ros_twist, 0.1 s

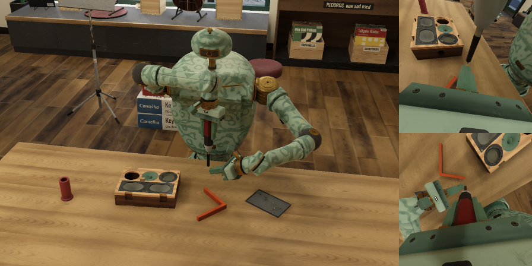R 505 40 255, 1 0 -100, -39 -92 -1, 31. L 513 61 98, -30 -83 -47, -94 35 0, 0. Base. Camera 1923 235 1089, -85 -14 -50, -16 99 1

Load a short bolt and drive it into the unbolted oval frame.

right_twist: {linear: {x: 0.004, y: 0.001, z: 0.021}, angular: {x: 0.00, y: 0.00, z: 0.00}}
right_gripper: {position: 0.021}
left_twist: {linear: {x: 0.000, y: 0.000, z: 0.000}, angular: {x: 0.00, y: 0.00, z: 0.00}}
left_gripper: {position: 0.000}
cmd_vel: {linear: {x: 0.000, y: 0.000}, angular: {z: 0.00}}
